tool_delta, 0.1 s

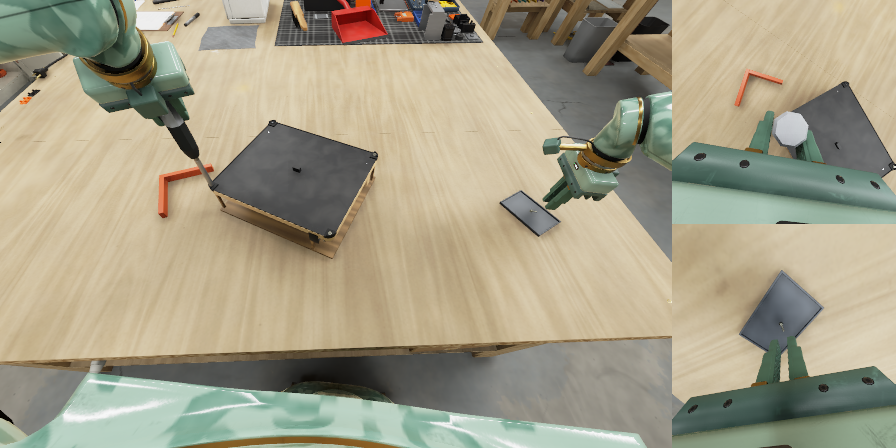R 495 470 370, 0 100 0, 16 0 99, 11. L -274 260 387, -20 86 46, 92 0 40, 28. Base. Camera 1279, 0 84 55, 100 0 0

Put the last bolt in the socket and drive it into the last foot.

R500501501500500500500 L496500508500499500472 B500500500
